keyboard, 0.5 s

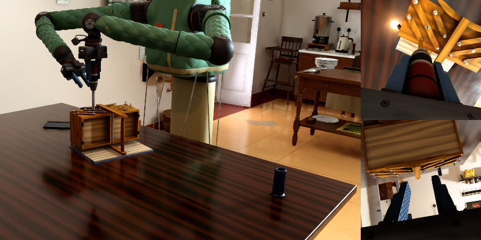R -416 394 1924, 61 56 -57, 68 0 73, 33. L -334 315 1704, 0 100 0, 60 0 80, 35. Camera 631, 1 27 96, 100 -5 0

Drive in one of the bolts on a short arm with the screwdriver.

L> a1 f7 w1 x10
